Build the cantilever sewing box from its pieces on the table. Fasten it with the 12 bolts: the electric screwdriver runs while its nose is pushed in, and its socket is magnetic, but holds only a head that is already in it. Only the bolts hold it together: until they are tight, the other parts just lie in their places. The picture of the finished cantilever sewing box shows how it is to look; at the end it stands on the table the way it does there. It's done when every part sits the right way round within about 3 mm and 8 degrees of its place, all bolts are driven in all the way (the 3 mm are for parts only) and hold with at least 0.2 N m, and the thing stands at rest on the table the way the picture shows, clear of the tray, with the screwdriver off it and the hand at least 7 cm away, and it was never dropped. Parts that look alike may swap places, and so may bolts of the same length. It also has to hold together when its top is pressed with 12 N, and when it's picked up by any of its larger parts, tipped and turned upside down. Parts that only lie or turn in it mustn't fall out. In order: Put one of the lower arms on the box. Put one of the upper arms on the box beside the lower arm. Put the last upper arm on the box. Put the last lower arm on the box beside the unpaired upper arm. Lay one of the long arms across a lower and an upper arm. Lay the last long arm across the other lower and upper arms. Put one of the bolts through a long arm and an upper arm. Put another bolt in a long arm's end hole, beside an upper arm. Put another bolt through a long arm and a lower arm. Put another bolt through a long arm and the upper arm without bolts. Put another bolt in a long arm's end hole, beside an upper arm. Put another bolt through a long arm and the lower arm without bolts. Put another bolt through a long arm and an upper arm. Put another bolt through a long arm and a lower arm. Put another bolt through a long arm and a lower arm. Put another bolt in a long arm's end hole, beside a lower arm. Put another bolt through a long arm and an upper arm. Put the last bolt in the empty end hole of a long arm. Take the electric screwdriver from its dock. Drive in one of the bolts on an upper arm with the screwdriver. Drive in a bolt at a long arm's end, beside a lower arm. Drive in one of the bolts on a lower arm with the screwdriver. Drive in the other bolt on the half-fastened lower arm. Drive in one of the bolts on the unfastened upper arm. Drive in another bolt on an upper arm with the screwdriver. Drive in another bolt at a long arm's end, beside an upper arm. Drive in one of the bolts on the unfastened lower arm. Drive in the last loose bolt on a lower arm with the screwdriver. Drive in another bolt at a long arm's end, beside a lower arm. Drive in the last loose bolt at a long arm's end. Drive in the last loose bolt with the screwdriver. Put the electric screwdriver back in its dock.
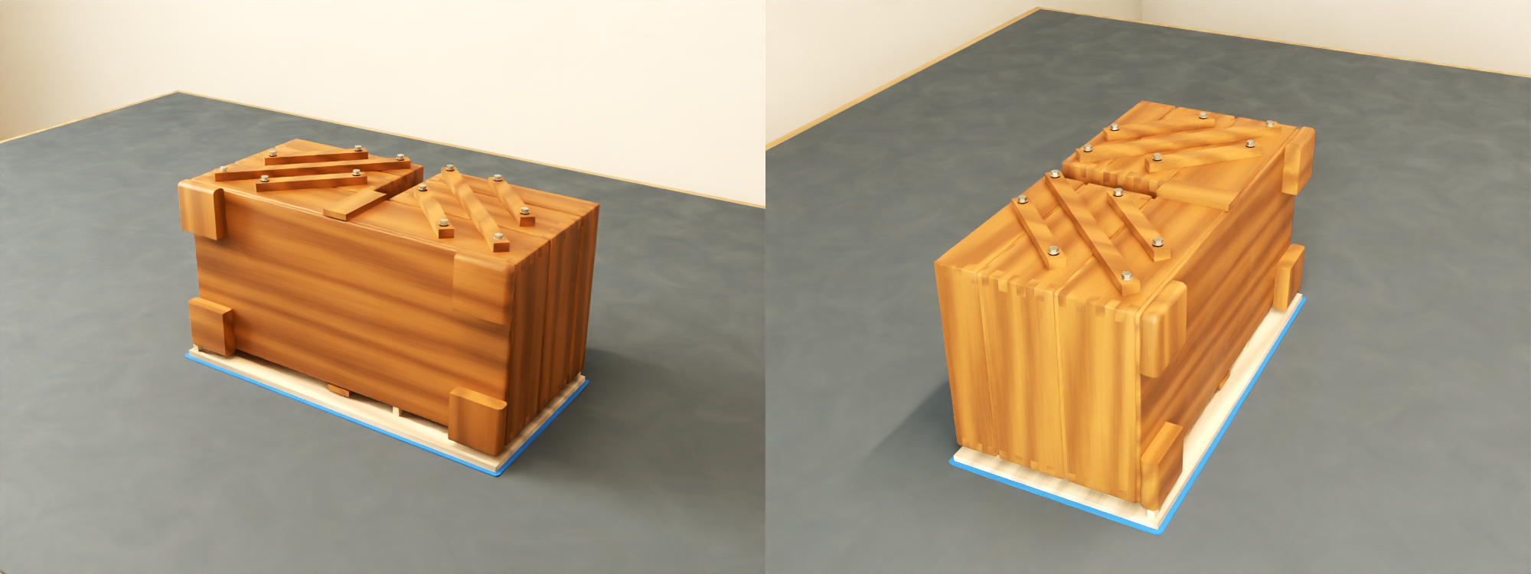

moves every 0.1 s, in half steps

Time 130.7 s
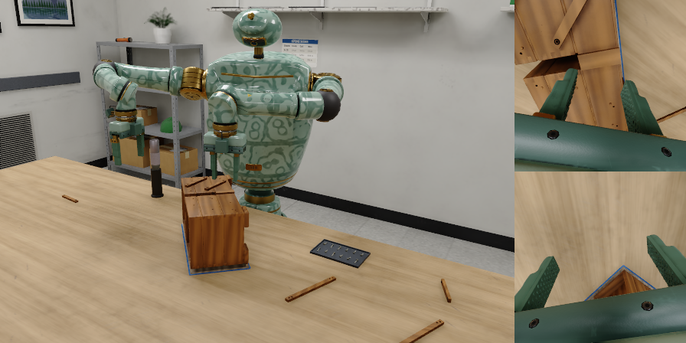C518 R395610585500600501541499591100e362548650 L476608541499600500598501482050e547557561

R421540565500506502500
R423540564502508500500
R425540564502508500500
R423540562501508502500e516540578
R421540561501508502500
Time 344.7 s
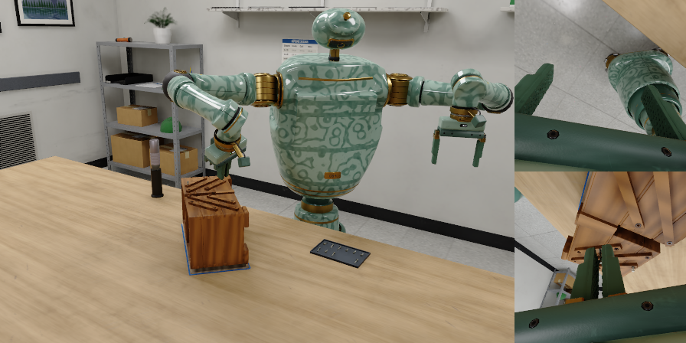C518 R472605539485586549429526434006e441547569 L639595544500600501402499518100e687556595

R391518525492532543500
R400518523493530539500
R413520518494524534500
R439524512496518524500
R470528505497508512500
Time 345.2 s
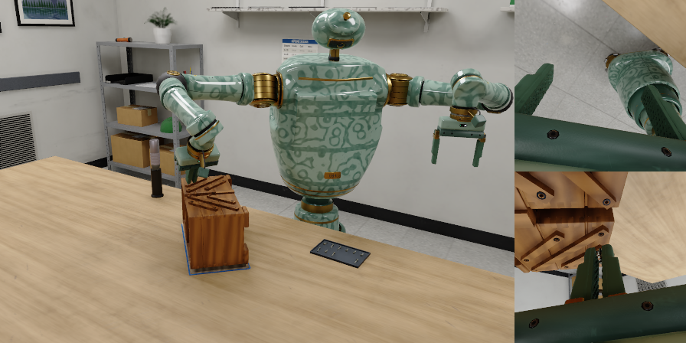C518 R451611544473582550413500451006e434549578 L639595544500600501402499518100e687556595

R492522500
R500510500
hold
hold
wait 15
R500504500
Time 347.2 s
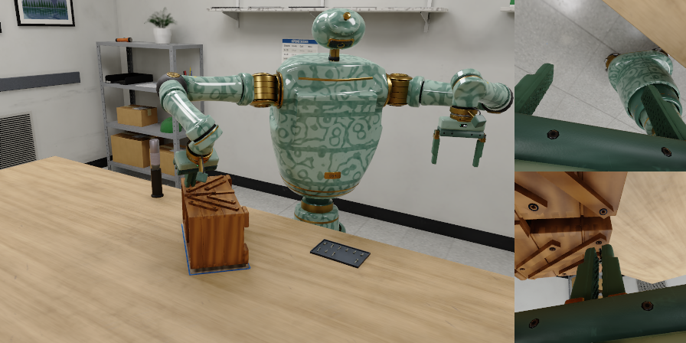C518 R451613544472583549413500451006e434550578 L639595544500600501402500518100e687556595

R500508502
R500508502
R500506500
R502504500
R502504500
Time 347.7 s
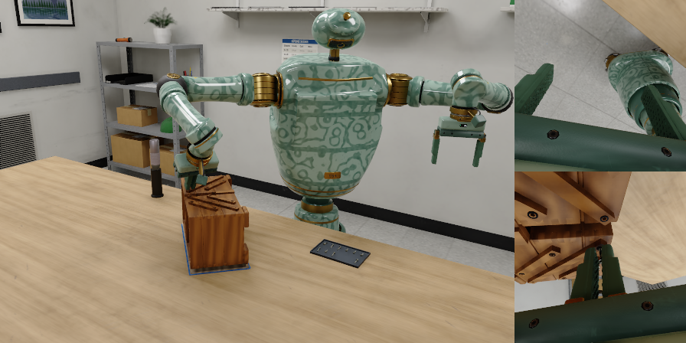C518 R451615544472582549413500451006e434551578 L639595544500600501402500518100e687556595

R500504500
R498504500
hold
hold
R500500502
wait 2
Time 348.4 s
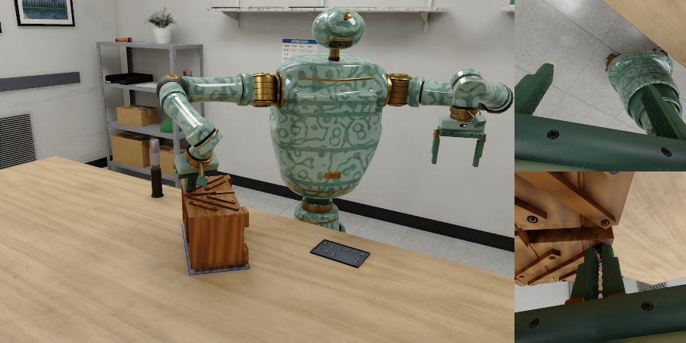C518 R451616544472583549413500451006e434551578 L639595544500600501402500518100e687556595

hold
hold
hold
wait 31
R500500500
R500502500
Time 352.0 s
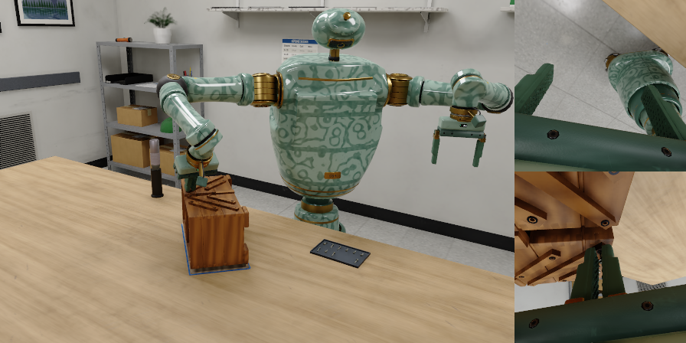C518 R451616544472582549413500451006e434551578 L639595544500600501402500518100e687556595

hold
R500500500500500500515
R500500500500500500508
hold
hold
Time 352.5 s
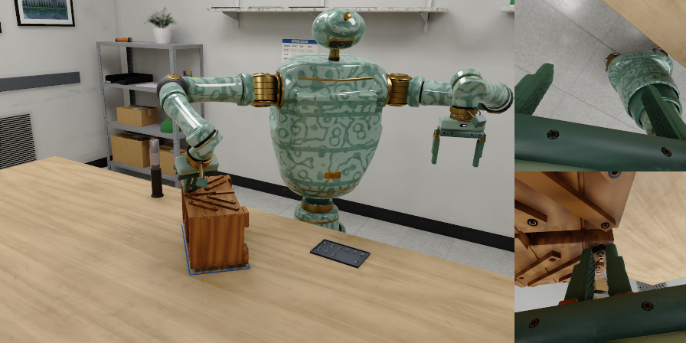C518 R451617543472582549413500451014e435551577 L639595544500600501402500518100e687556595

R500496500
R503480497
R513464491500498498500
R543460486503488486500
R572464484508476475500
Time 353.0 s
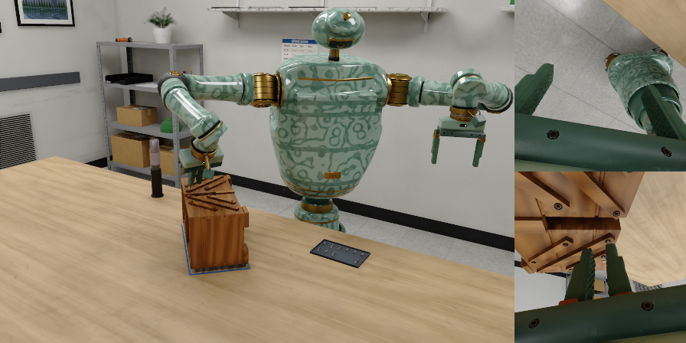C518 R457610541475583549416506446014e436549576 L639595544500600501402500518100e687556595

R594470488510468465500
R603474492512464460500
R606478497514464458500
R610478498514464458500
R610480496513462456500
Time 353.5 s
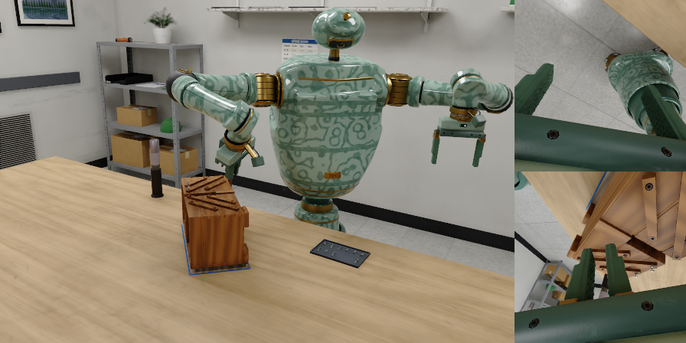C518 R484603539488584553446539425014e444546565 L639595544500600501402500518100e687556595

R610482496511462455500
R610490498511462455500
R607504499509462455504
R603524498505462452500
R597540497501462451500
